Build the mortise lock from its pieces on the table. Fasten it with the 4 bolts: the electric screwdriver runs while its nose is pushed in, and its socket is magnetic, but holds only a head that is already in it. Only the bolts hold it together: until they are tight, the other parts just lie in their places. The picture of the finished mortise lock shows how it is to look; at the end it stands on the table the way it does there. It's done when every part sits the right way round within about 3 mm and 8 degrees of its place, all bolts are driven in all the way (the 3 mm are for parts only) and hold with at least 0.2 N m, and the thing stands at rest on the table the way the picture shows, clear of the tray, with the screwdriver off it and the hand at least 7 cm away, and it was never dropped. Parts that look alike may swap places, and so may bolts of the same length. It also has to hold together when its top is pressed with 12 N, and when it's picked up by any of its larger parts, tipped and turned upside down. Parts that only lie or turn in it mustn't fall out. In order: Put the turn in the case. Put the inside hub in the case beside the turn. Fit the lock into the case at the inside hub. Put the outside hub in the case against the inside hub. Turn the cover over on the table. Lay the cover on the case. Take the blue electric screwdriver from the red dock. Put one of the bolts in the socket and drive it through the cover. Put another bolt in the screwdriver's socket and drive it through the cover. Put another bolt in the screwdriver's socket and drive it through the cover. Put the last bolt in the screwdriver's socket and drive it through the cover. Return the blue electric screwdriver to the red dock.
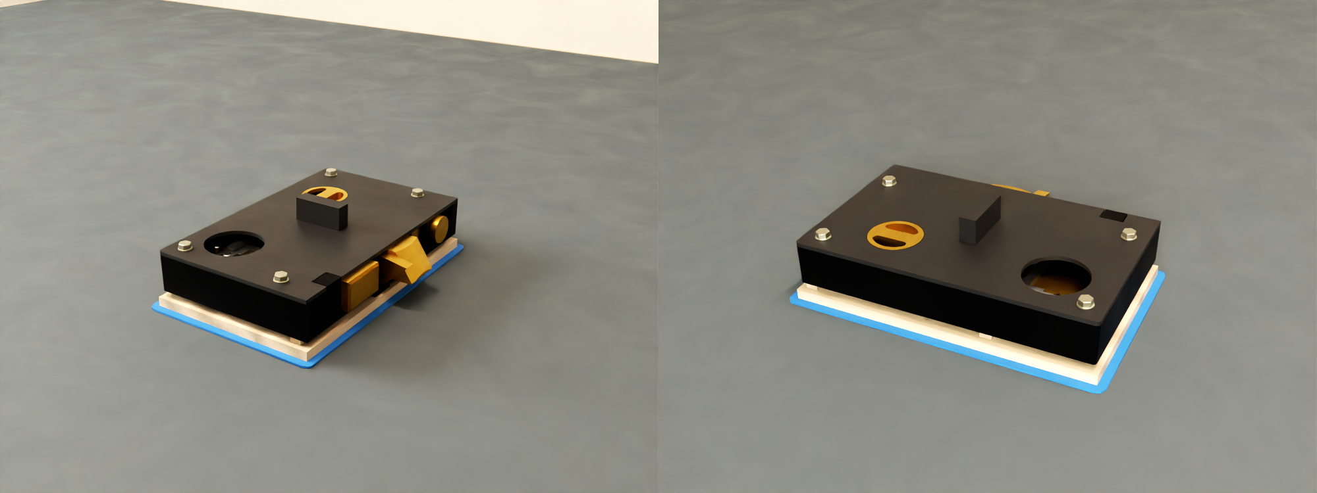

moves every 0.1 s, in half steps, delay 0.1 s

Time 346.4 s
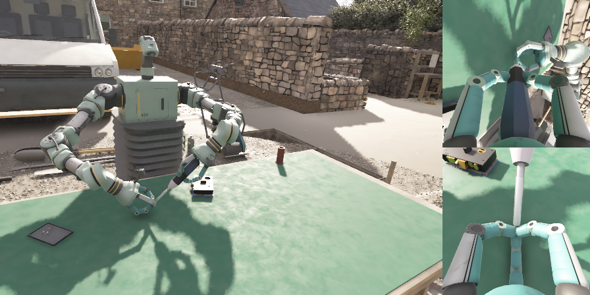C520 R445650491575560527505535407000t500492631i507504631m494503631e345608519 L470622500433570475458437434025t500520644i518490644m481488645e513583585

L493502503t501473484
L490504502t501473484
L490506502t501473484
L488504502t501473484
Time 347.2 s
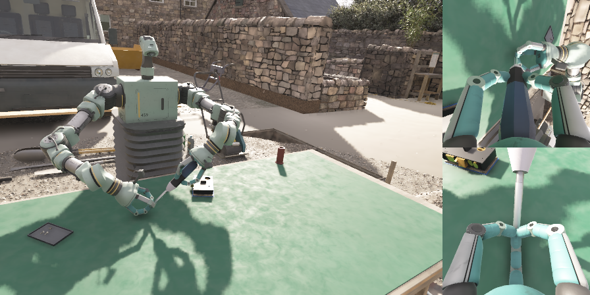C520 R444651490575560527505535407000t500492631i506505631m494503631e345608519 L468624499434571475458438434025t500520644i517489644m481488645e512584584

Ri498497498 Lt501473483
Lt501473483
Li469523473
hold
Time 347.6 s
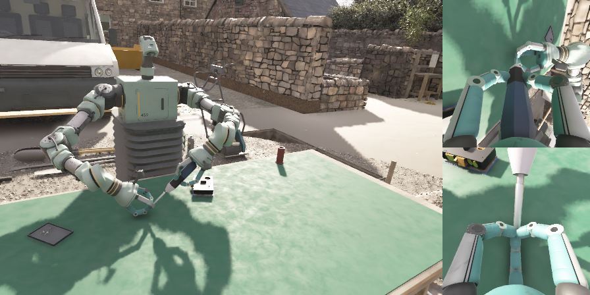C520 R444651490575560527505535407000t500493631i505505631m493502631e345608519 L467624499434571475458438434025t500520644i518489644m481488645e512584584

hold
Lt501473483m530524475
Lt501473483
Lt501473483
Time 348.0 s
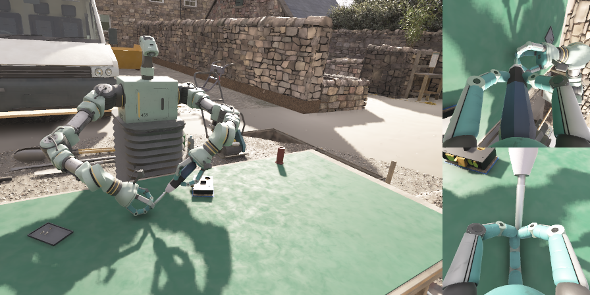C520 R444651490575560527505535407000t500492631i505507631m493501631e345608519 L468625498434571475458438434025t500520644i518489644m481488645e512584584

L491502504t501473483
Lt501473483
L489502504t501472483
R509492504 L489504506t501472483
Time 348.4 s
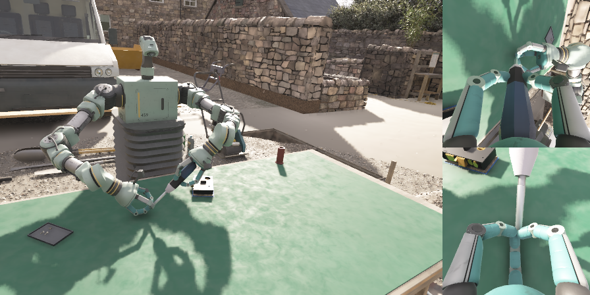C520 R444651490575560527505535407000t500492631i505507631m493501631e345608519 L467625498434571475458438434025t500520644i518489644m481489645e512584584

L491502506t501472483
R509490506 L491502506t501472483
Lt501472483
L491500506t501473483
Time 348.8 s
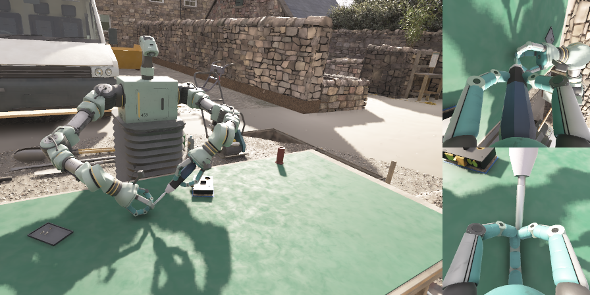C520 R444652490575560527505535407000t500492631i505507631m493501631e345608519 L467625498434571475458438434025t500520644i518489644m481489645e512584584

L493498507t501473483i469524473
L497494507t501472483
L502490510t501473483m530523476
L506486509t501473483
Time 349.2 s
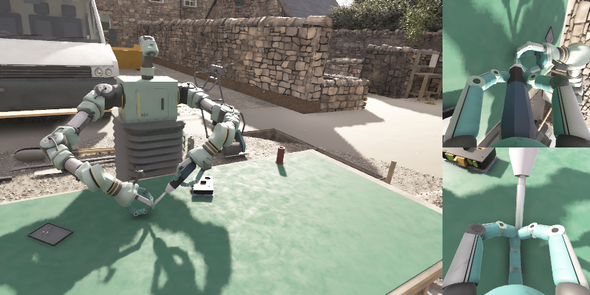C520 R444651490575560527505535407000t500492631i505507631m493501631e345608519 L468624499434571475458438434025t500520644i518489644m481489645e512584584

L508484511t501472483
L508482509t501472482m529523476
R503494504 L508482509t501472482
L510482508t501472482
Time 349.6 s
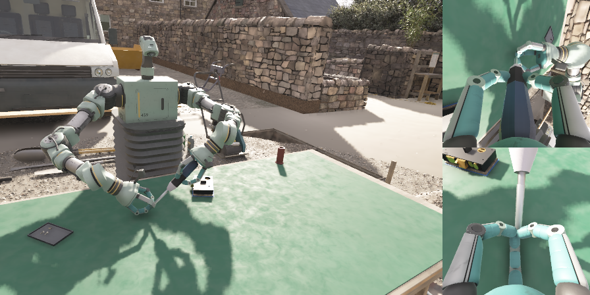C520 R445651491575560527505535407000t500492631i505505631m494501631e345608519 L469623499434571475458438434025t500520644i518490644m481488645e513583585

Rt500502499 L512482510t501472482m529524476
L516478509t501472482
Rm503500498 L523472512t501472482
Rt500502499i497498498m504499498 L525470514t501472483
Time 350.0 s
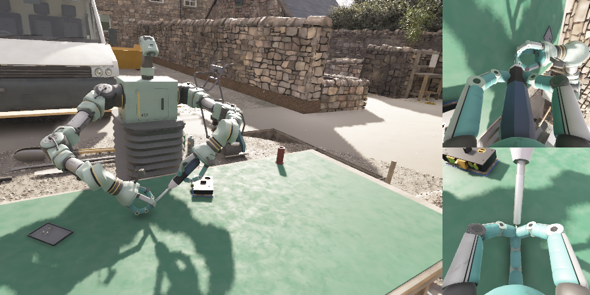C520 R445650491575560527505535407000t500492631i505504631m494502631e345608519 L471620500434571475458437434025t500520644i518490644m481489645e514581586

Rt500503499i497497498 L525470514t501472483
Rt500504498i496497497m505498497 L490504502t501472483
Ri495496497m506498496 Lt501472483
Lt501472483
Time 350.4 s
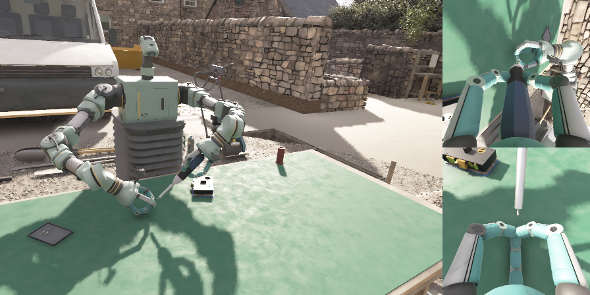C520 R445650491575560527505535407000t500493631i505504631m494502631e345608519 L473618501433570475458437434025t500520644i518490644m481489645e515581586

Rt500504498m507497496 Lt501472482
Ri495496496 Lt501472483m528523477
Lt501472483i470524473
Rt500505497i494496496 L510484508t501472482
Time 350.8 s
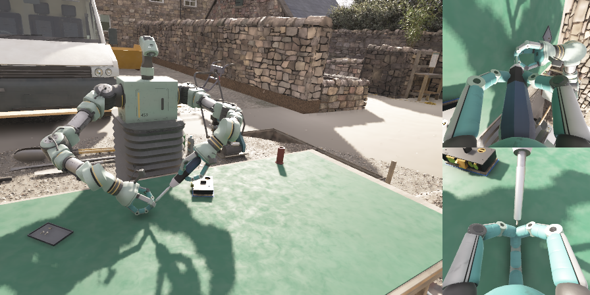C520 R445651491575560527505535407000t500493632i505503631m494502632e345608519 L472620500433570475458437434026t500520644i518490644m481489645e515581586

L525470514t501472482
Rm507497495 L529466515t501472483
Ri494496495 L521476512t501472482
L506490509t501472482
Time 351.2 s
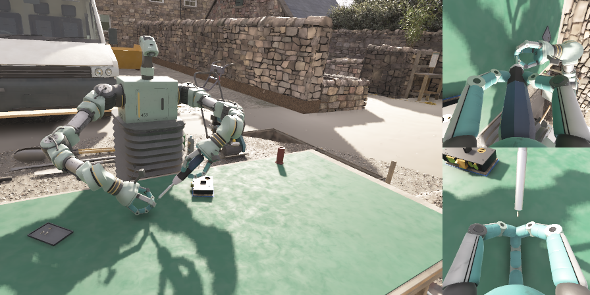C520 R445650491575560527505535407000t500493632i505503632m494502632e345608519 L475616502434570475458437434026t500520644i518490644m481489645e517579587

Lt501472482
Lt501472482
Lt501472482
Lt501472482
Lt501472482
Lt501472482
Lt501472482m527524477
Lt501472482
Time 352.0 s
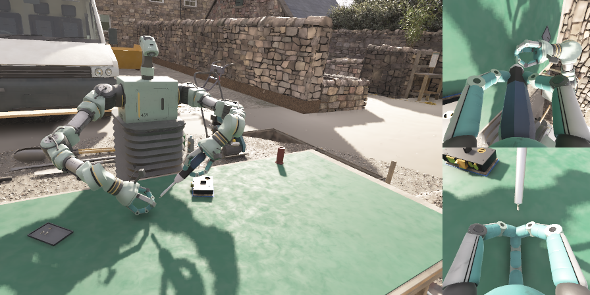C520 R445650491575560527505535407000t500493632i505503632m494502632e345608519 L476616502433570475458437434026t500520644i518490644m481489645e517579587

Lt501472482
Lt501472482
Lt501472482
Lt501472482m527523478
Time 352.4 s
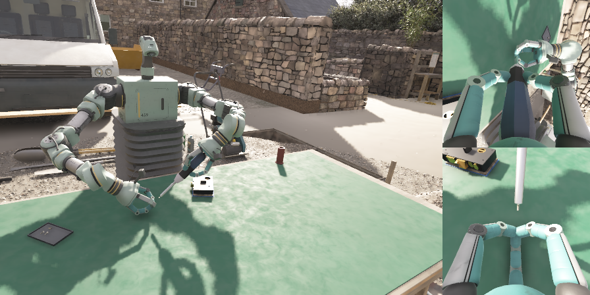C520 R445650491575560527505535407000t500493632i505503632m494502632e345608519 L476616502433570475458437434026t500521644i518490644m481489645e517579587

Lt501471482
Lt501471482
Lt501471482
Lt501472482
Lt501472482
Lt501471482
Lt501471482
Lt501471482
Lt501472482
Lt501472482
Lt501471482
Lt501471482
Lt501471482
Lt501471482
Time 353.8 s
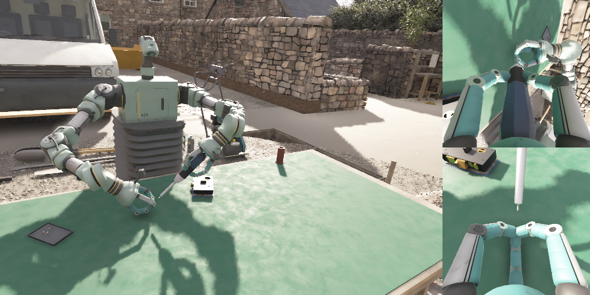C520 R445650491575560527505535407000t500493632i505503632m494502632e345608519 L476616502433570475458437434026t500521644i518490644m481489645e517579587

Lt501471482
Lt501471482m527523479
Lt501471482
Lt501471482i471524474
Lt501471482
Lt501471482
R498496502 L501494506t501471482
R492492500501502504500t500502498i498498497m504499497 L505490505t501471482m526523479
R481488495501502508500t500499499i501500499m500501499 L510486508t501471482
R459478487501506516500t500487502i512506501m489507501 L519476513502498498500t501471482i471525474
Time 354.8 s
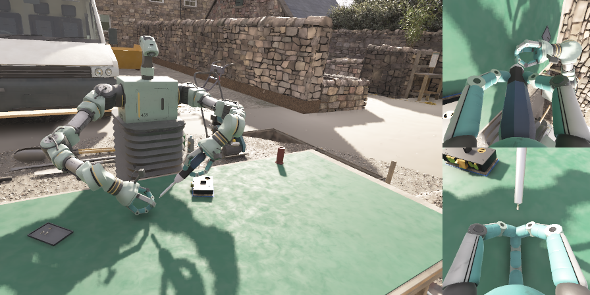C520 R444650490575561527504536407000t500493632i505503632m494502632e344607519 L476615502433570475458437434026t500521644i518490644m481489645e517578588

R437470481502508522500t500495501i505502501m496504501 L527466523505496493500t501471482
R416460473504512530500t500490500i510506501m490506501 L535454536511492484500t501471481
R404456467505516536500t500489499i511507500m489507500 L538446552520488474500t501472482
R397458462503518540500 L542444563528480464500t501472482
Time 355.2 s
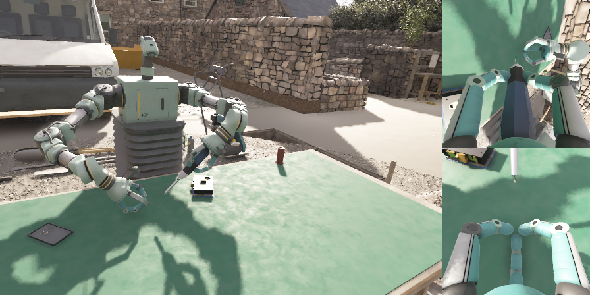C520 R433646486567570524495537407016t500483633i514508632m486508632e338598517 L481610506438575476457443430026t500521644i518490644m481489645e521572591

R393464461503518540500 L542446573533476457500t501471482
R391472459501518540500 L543454577534472451500t501471481
R389480460500520541500 L543462579533470449500t501471482
R391486461498522541500 L543472577531468449500t501471482
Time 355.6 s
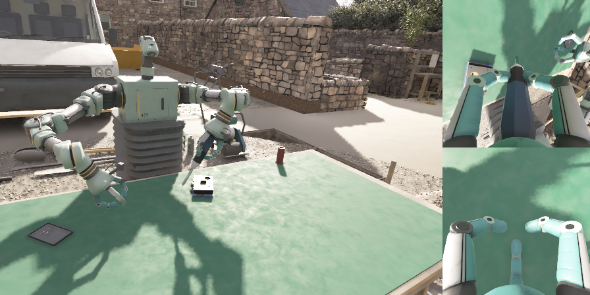C520 R414641478551584518476535409035t500474632i522513632m478513632e332587517 L489603518463592485457468416026t500521644i518491644m481489645e524556597

R391490461498524541500 L542482573527470450500t501471482
R391494459497524539500 L537494564520474456500t501471482m526522480
R393500459495524540500 L530504553516480464500t501471482
R393508459495524538500 L519514535510486476500t501471482
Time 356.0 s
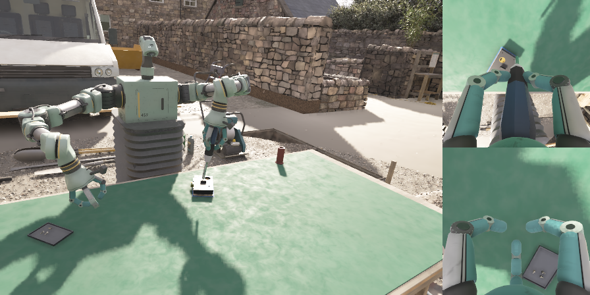C520 R394640471532594511456525414036t500474632i522513632m478513632e328581518 L496601530492600496467493406026t500521644i518491644m480490645e523545600

R395516461493524538500 L510516521506492487500t501472482
R399522462493522536500 L504516509t501472482
R406526467492522534500 L501512504t501471482
R424520474491518528500 L501508504t501470481i472524474
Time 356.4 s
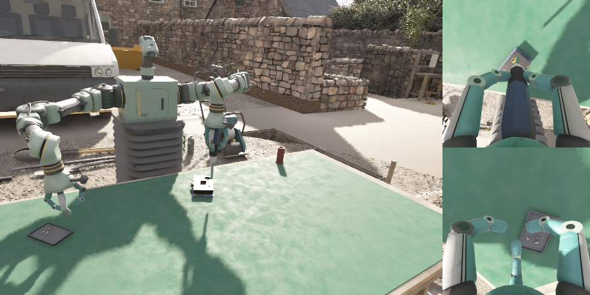C520 R375644463512599504440511421036t500474632i522513632m478513632e327578518 L498604533500600499472499404026t500521644i517491644m480490645e524546600

R443516480492514520500 L498506502t501470481
R468508490494508511500 L499504504500500500500t501471482
R483502497 L498504502t501471482
R494498501 L500502502t501471481
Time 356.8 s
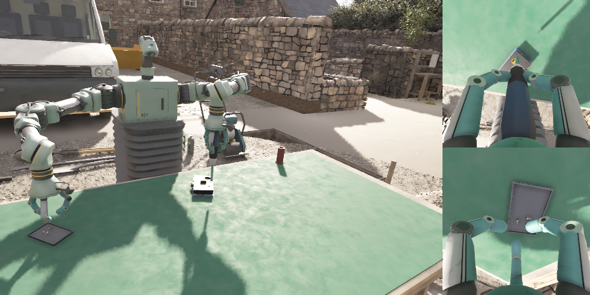C520 R365647459501600500433500426036t500474632i522513632m478513632e326579518 L498606533500600499472499404026t500521644i517491644m480490645e524547600

R498496502500500502500 L500502502t501471481m526521480
Lt501471481
R503496504 Lt501471481
Lt501471482
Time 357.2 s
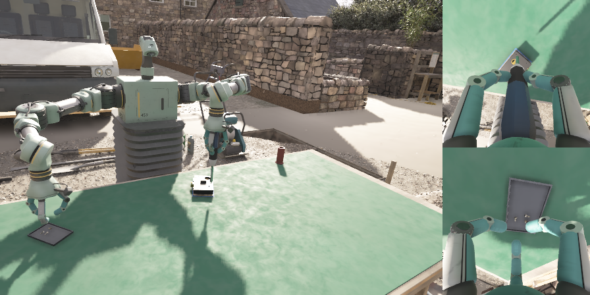C520 R365647458500600500433500426036t500474632i522513632m478513632e327578518 L498607533500600499472500404026t500521644i517491644m480490645e524547600

Lt501471482
Lt501471482i472525475
Lt501470482
Lt501471482
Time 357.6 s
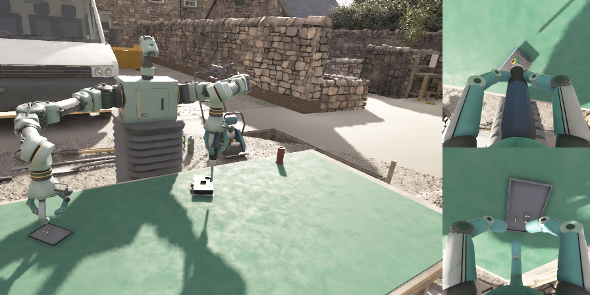C520 R365647459500600500433500426036t500474632i522513632m478513632e327578518 L498607533500600499472499404026t500521644i518491644m480490645e524547600

Lt501471482
Lt501471482m525521481
Lt501471482
Lt501471482
Lt501471482
Lt501471482
Lt501471482
Lt501471482
